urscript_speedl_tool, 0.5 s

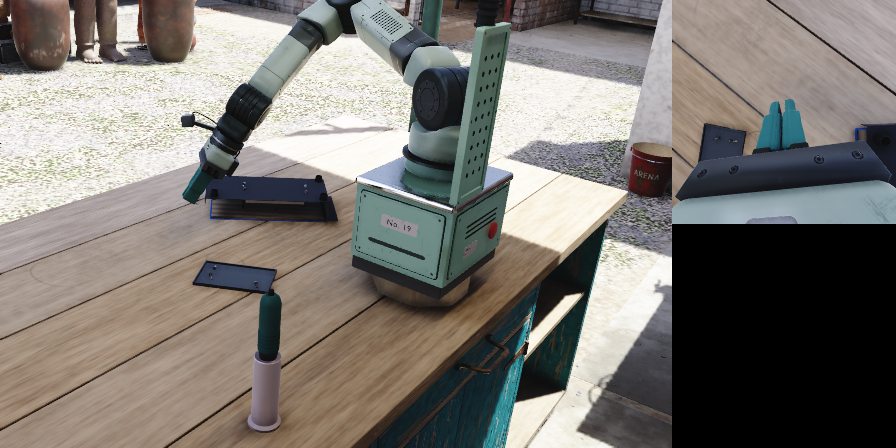R -254 607 1470, -50 86 -12, -23 1 97, 6. Camera 1478, 3 40 91, 100 -8 0

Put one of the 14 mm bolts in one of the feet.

speedl(in_tool([0.020, 0.174, -0.032, 0.22, 0.61, -0.24]), a=5)
rq_move(255)
